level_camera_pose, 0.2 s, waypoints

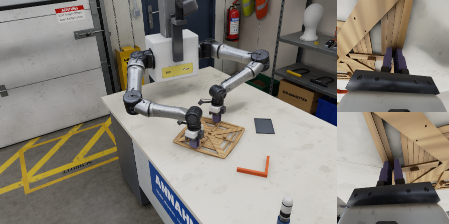R 81 870 1139, 1 100 0, 59 -1 81, 10. L 227 869 1365, 0 100 0, 59 0 81, 10. Base. Camera 896, -3 51 86, 100 6 0
R520717535501600500559499581010 L557717591500600500559500581010 B500500500

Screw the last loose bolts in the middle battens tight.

R520717533501600501521499598011 L556717590500600500521500598010
